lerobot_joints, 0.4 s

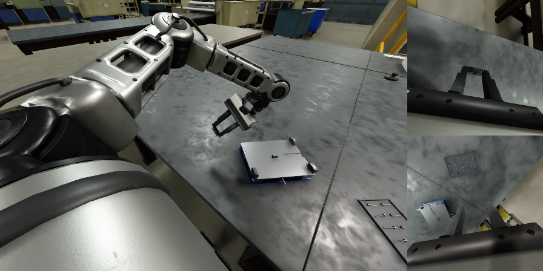R joints 114 48 -89 98 -72 106 94, 428 -222 292, 0 0 -100, -67 -75 0, 44. L joints 102 31 -121 85 106 -110 43, 399 275 115, -49 48 -73, 21 88 43, 31. Torso joints 337. Base. Head 44 45. Camera 98 57 452, 50 49 -71, 70 -72 0
{"right_j1.pos": 113.5, "right_j2.pos": 48.0, "right_j3.pos": -89.1, "right_j4.pos": 97.9, "right_j5.pos": -71.5, "right_j6.pos": 105.5, "right_j7.pos": 94.4, "right_grip.pos": 40, "left_j1.pos": 102.0, "left_j2.pos": 31.2, "left_j3.pos": -120.7, "left_j4.pos": 85.2, "left_j5.pos": 106.3, "left_j6.pos": -110.0, "left_j7.pos": 43.3, "left_grip.pos": 28, "t1.pos": 337.1, "forward.pos": 0.0, "left.pos": 0.0, "turn_left.pos": 0.0, "pan.pos": 44.2, "tilt.pos": 45.3}

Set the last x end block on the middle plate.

{"right_j1.pos": 113.3, "right_j2.pos": 48.2, "right_j3.pos": -89.2, "right_j4.pos": 98.2, "right_j5.pos": -71.7, "right_j6.pos": 105.3, "right_j7.pos": 94.4, "right_grip.pos": 40, "left_j1.pos": 98.5, "left_j2.pos": 18.3, "left_j3.pos": -120.4, "left_j4.pos": 72.4, "left_j5.pos": 112.2, "left_j6.pos": -111.3, "left_j7.pos": 18.1, "left_grip.pos": 19, "t1.pos": 339.7, "forward.pos": 0.0, "left.pos": 0.0, "turn_left.pos": 0.0, "pan.pos": 44.2, "tilt.pos": 45.3}
